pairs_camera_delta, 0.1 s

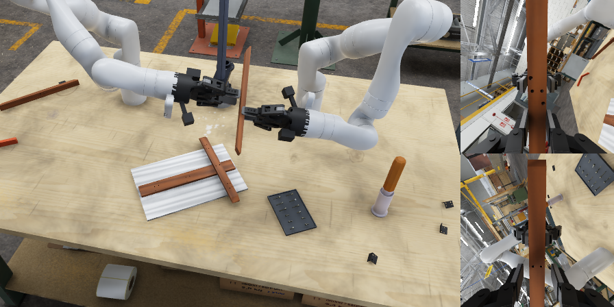R -2 -148 1092, 98 15 15, -19 28 94, 40. L 51 -102 1088, -98 -15 -14, -18 29 94, 23. Camera 1014, 0 -70 -71

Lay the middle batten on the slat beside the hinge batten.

R: position x=+10 y=+1 z=+1 rotation rx=+0.1 ry=+0.0 rz=-0.1 | L: position x=+0 y=+0 z=+0 grip=-23
